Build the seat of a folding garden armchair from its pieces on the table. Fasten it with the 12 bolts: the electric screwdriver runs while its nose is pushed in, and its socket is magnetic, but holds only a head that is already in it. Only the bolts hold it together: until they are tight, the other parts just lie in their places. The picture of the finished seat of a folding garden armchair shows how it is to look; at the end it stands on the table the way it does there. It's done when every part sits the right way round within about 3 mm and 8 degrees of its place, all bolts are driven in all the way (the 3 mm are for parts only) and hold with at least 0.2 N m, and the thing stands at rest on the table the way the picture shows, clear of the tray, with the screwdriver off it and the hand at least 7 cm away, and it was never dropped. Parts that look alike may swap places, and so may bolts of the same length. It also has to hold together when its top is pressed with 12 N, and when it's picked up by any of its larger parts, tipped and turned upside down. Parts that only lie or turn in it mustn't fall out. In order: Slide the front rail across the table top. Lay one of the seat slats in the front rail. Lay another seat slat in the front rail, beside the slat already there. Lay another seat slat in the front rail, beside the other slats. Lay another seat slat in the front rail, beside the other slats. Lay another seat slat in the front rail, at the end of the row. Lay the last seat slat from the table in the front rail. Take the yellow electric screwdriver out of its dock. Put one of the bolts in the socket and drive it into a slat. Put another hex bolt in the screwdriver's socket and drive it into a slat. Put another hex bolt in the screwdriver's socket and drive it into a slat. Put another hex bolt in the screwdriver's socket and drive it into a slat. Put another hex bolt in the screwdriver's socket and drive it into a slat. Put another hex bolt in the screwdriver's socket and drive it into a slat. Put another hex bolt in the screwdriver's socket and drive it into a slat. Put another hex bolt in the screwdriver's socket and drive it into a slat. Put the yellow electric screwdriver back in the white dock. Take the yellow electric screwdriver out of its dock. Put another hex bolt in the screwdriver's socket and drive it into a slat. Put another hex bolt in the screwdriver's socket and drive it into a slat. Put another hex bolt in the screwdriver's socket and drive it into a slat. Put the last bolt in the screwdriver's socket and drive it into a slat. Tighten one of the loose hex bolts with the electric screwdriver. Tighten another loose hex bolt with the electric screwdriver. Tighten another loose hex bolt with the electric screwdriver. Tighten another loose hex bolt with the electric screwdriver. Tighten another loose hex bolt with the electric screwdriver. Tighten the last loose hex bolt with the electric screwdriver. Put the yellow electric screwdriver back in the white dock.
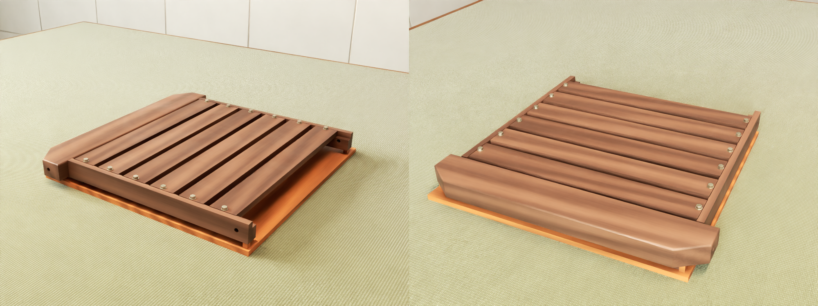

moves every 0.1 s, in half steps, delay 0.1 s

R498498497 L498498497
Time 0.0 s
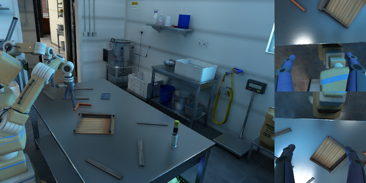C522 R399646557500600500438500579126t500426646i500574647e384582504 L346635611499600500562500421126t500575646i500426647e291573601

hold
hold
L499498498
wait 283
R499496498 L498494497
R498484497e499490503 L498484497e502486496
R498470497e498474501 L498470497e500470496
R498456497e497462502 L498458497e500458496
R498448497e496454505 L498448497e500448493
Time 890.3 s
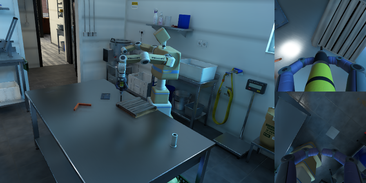C522 R463699930499600500534500594006t500488631i500511631e514606933 L476676696500600508595503468024t500522630i500481630e526599715

L507502500
hold
L507498503
hold
hold
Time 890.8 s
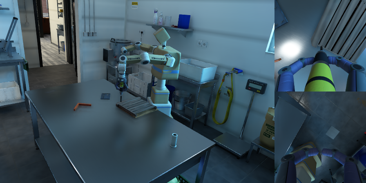C522 R463699930499600500534500594006t500488631i500511631e513606933 L475677696499600508595503468024t500522630i500481630e526599715

hold
hold
hold
hold
hold
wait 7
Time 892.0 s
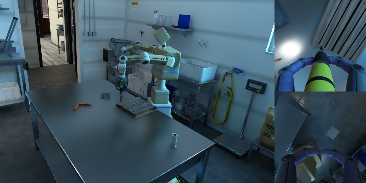C522 R463699930499600500534500594006t500488631i500511631e513606933 L475677696499600508595503468024t500522630i500481630e526599715

hold
hold
hold
hold
hold
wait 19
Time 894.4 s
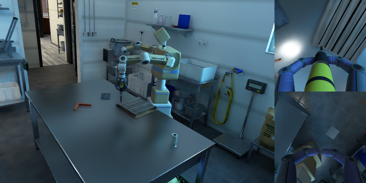C522 R463699930499600500534500594006t500488631i500511631e513606933 L475677696499600508595503468024t500522630i500481630e526599715

hold
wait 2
L507500500
L510506501
L510510501
L509508499
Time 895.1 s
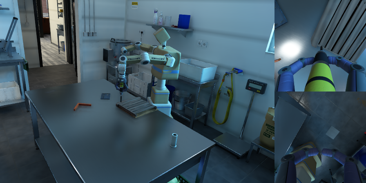C522 R463699930499600500534500594006t500488631i500511631e513606933 L476678696499600508595503468024t500522630i500481630e527600714

L509506499
L508506502
L508504502t500481488
L508502502
hold
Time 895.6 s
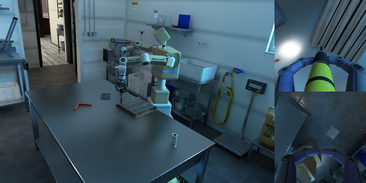C522 R463699930499600500534500594006t500488631i500511631e513606933 L476680696499600508595503468024t500522630i500481630e527601713

L506498501
hold
L506498501
L507498500
L510498501
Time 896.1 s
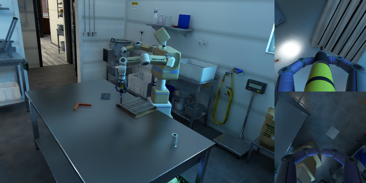C522 R463699930499600500534500594006t500488631i500511631e513606933 L476681696499600508595503468024t500522630i500481630e527601713

hold
L506498506
L503498505
L504498502
L504498500
